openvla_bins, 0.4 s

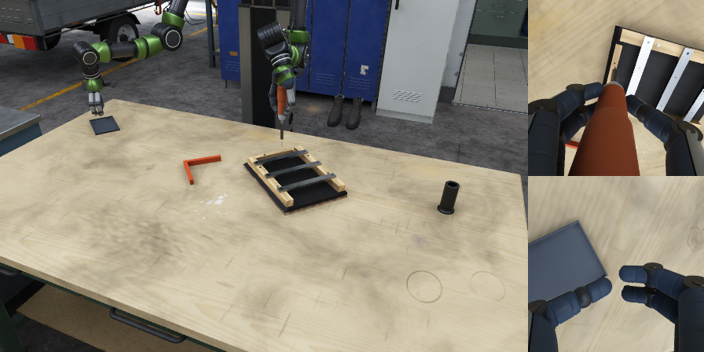R -639 -236 1678, 11 98 14, 15 13 -98, 7, tips 0 -13 130, 12 12 131, -12 12 131. L 61 -218 1423, -1 85 52, 56 44 -70, 19, tips 0 16 144, 12 -21 146, -12 -18 146. Base. Camera 764, 0 -85 -53

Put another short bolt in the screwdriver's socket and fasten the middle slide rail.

105 119 157 154 80 129 15 128 128 128 128 128 128 128 128 128 128 128 128 128 128 128 8 128 128 128 128 128 128 128 128 128 128 128 128
